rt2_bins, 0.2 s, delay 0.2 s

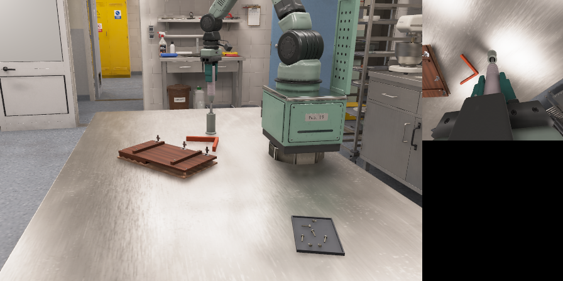R 257 -341 239, 0 0 -100, -62 -78 0, 32. Camera 513 1210 443, -16 -94 -29, -99 16 0

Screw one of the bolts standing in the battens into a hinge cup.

0 135 150 141 128 128 135 255
